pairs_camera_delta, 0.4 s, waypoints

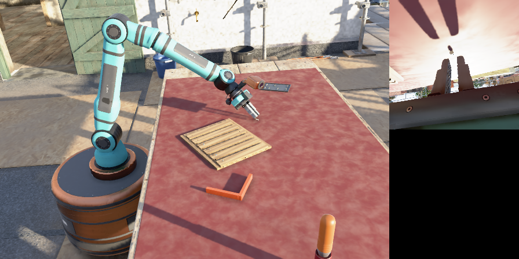R 290 -72 1709, 66 75 -3, 53 -44 72, 12. Base. Camera 832, -8 -87 -49

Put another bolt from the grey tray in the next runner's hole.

position x=+0 y=+8 z=+8 rotation rx=-2.6 ry=+2.0 rz=-3.9 | base forward=+0 left=+0 turn_left=+0.0
